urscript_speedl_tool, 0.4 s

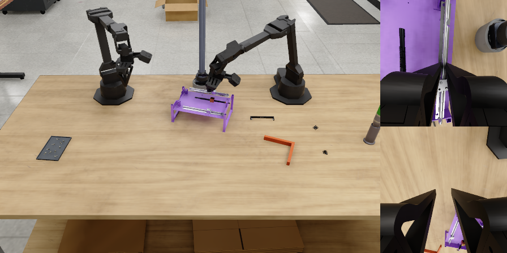R -275 715 1185, -2 100 -5, 4 5 100, 24. L 85 838 1314, -21 94 27, 30 -20 93, 6. Camera 956, -1 63 78, 100 1 0

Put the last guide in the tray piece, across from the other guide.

speedl(in_tool([0.000, 0.000, 0.000, 0.00, 0.00, 0.00]), a=5) # right
rq_move(161) # right
speedl(in_tool([-0.014, -0.007, 0.048, -0.01, 0.00, -0.02]), a=5) # left
rq_move(255) # left
